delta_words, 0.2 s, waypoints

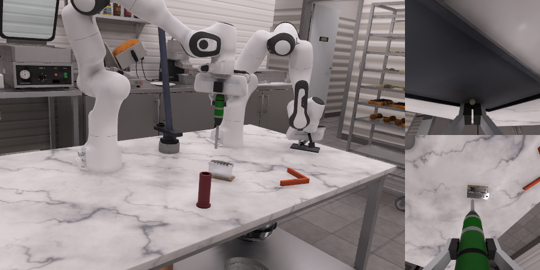R 78 197 1293, 0 100 1, 96 1 -28, 35. L 581 479 1843, -7 91 40, -99 0 -17, 2. Camera 1257, 2 25 97, 100 -6 0

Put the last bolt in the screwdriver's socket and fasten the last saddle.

R up 1 close 35 L right 0 tipaway 0 close 2
